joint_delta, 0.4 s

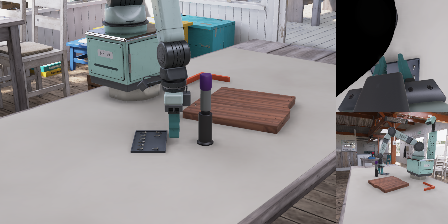R joints 30 56 2 104 -6 20 -63, 415 -255 36, 0 0 -100, 63 -78 0, 30. Camera 1287 -1265 583, -62 70 -34, 75 66 -1

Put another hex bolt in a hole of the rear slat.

R502514501495499493499500
